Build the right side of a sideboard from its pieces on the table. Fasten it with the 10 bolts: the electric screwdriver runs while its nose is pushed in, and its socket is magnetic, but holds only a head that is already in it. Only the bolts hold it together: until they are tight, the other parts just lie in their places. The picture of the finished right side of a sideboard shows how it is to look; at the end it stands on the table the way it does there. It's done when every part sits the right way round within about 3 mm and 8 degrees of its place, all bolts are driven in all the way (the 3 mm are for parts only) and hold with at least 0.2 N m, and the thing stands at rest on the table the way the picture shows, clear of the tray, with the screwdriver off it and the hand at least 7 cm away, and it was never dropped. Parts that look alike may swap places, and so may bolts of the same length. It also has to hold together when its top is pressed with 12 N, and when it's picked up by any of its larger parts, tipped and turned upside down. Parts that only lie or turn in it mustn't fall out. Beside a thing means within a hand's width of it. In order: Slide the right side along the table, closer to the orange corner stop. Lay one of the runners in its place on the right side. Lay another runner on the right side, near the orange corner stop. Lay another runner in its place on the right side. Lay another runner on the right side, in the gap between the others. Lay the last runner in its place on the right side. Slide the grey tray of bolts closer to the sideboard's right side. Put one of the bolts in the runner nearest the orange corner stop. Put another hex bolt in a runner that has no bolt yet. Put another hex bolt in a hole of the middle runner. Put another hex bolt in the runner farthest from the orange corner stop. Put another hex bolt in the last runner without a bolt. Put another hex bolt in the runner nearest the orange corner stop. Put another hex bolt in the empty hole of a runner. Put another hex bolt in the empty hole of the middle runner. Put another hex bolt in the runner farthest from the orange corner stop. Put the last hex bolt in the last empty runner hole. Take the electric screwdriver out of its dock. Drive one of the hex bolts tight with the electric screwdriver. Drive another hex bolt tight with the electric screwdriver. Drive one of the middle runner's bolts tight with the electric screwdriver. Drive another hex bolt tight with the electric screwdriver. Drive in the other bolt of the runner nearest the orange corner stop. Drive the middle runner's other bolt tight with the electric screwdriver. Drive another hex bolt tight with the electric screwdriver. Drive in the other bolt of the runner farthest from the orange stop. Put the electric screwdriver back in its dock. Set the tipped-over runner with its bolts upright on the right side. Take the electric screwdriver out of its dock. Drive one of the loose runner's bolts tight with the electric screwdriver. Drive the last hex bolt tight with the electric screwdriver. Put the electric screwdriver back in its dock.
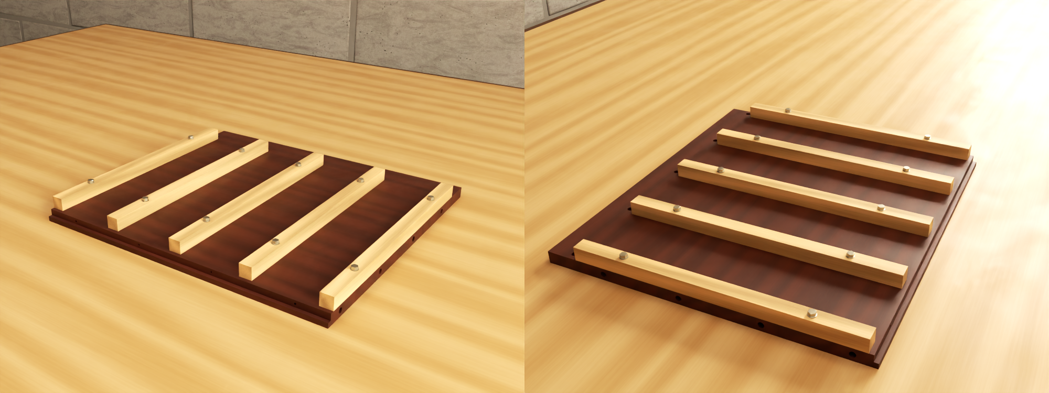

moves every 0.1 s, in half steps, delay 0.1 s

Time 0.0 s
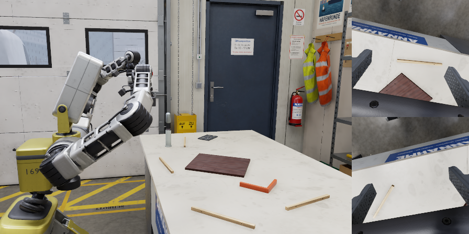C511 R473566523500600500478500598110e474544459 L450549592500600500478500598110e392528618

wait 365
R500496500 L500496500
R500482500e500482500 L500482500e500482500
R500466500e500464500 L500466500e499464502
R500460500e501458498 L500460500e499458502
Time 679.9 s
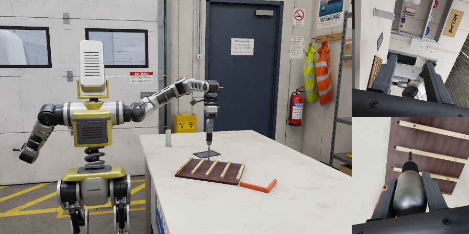C511 R544583588500600500491500600035e510532652 L362588692598500522500400500040e301624618

R498470499
R498482499
hold
hold
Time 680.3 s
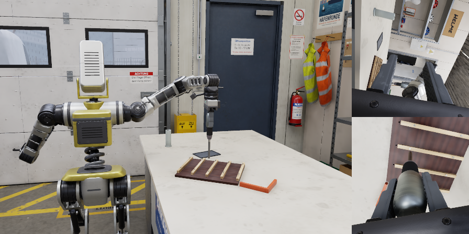C511 R544576588500600500491500600035e510530651 L362588692598500522500400500040e301624618

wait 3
B494500500
B481500499
B466500499
B454500499
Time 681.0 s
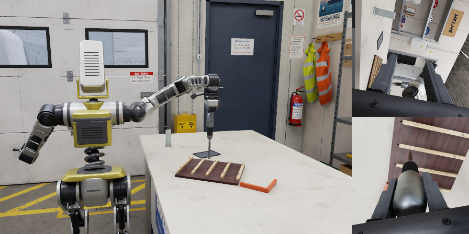C511 R545576585500600500491500600035e510530647 L362588689598500522500400500040e301624615

R501498496 L501498498 B449500499
R500498497 B452500498
B462500499
B477500499
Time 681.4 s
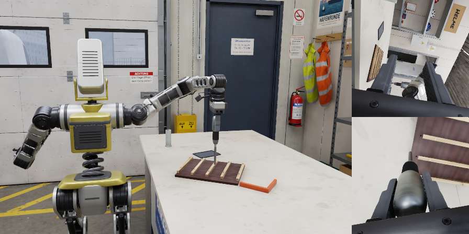C511 R549576563500600500492500600035e515530626 L368587668598500521500400500040e306624595

hold
R499496507 L497504503
hold
R498498499
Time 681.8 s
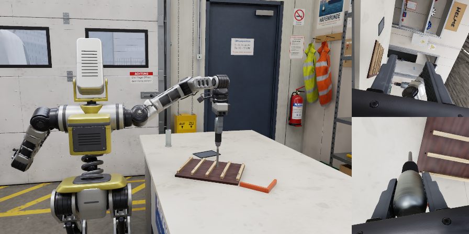C511 R551576557500600500492500600035e517530620 L369588663598500521500400500040e307624589

hold
hold
hold
hold
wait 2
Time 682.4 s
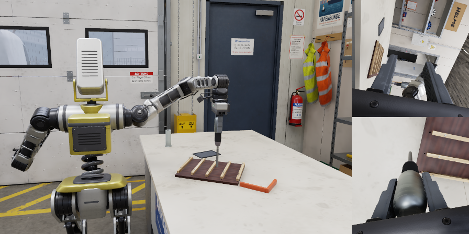C511 R550576557500600500492500600035e517530621 L369588663598500521500400500040e307624589

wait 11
R500498503
R503502513
R510508526
R517514545500502500500
R523518560
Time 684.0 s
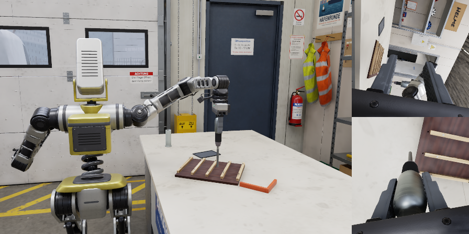C511 R552577560500600500492500600035e516531623 L369588663598500521500400500040e307624589

R530522574500504500500
R534526579
R530524574501502498500
R523516560501502498500
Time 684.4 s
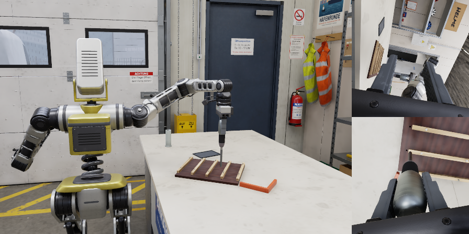C511 R558583576499600499494500600035e512533631 L369588663598500521500400500040e307624589

R514510543
R508506525
R504502511
hold
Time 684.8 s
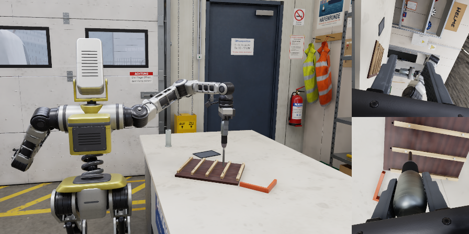C511 R562586586500600500495500600035e509534635 L369588663598500521500400500040e307624589

hold
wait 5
R500498500500502500500
hold
hold
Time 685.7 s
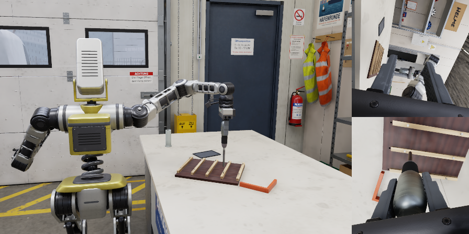C511 R562586586500600500496500600035e509534635 L369588663598500521500400500040e307624589

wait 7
R500500497
R498502493
R496504492
R498504490
R499504492
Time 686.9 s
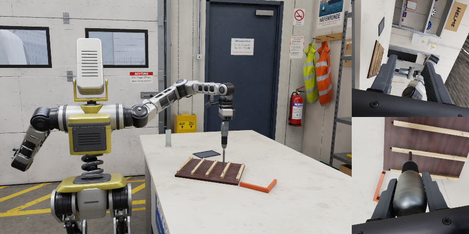C511 R562587585500600500496500600035e510534635 L369588663598500521500400500040e307624589

R499504492
R498504493
R498506493
R498506493
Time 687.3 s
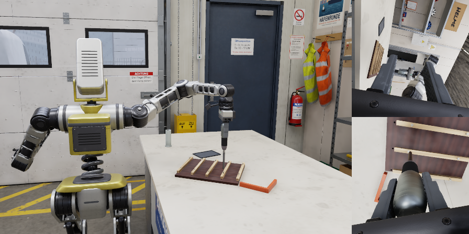C511 R562588583500600500496500600035e511535634 L369588663598500521500400500040e307624589

R499506494
R500504497
R498504499
hold
